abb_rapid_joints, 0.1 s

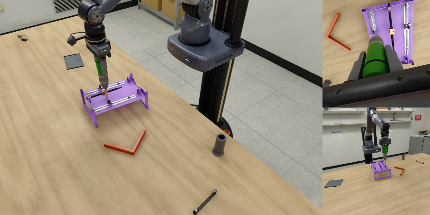R joints -4 46 69 0 65 6, 591 40 265, -1 0 -100, -3 -100 0, 37. Torso joints 590. Base. Camera 931 858 842, -45 -59 -67, -79 61 1
MoveAbsJ [-4.3,46.2,68.9,0.0,65.5,5.8], vmax, fine, tool0;
g_MoveTo 36.7;
Set_torso [589.7];
Set_base [0.0,0.0,0.0];

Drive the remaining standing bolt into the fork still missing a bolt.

MoveAbsJ [-4.3,46.5,68.8,0.2,65.5,5.7], vmax, fine, tool0;
g_MoveTo 0.2;
Set_base [0.1,0.0,0.0];
